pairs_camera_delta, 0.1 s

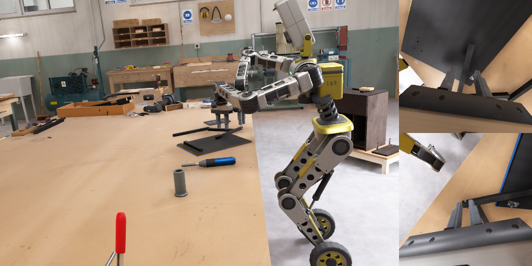R 236 -60 1961, 8 96 26, -66 25 -71, 16. L 123 -33 1852, 8 96 25, -74 -11 66, 40. Base. Camera 521, -8 -96 -26

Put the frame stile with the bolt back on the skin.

L: position x=+6 y=+17 z=+12 rotation rx=+0.3 ry=-0.4 rz=-0.3
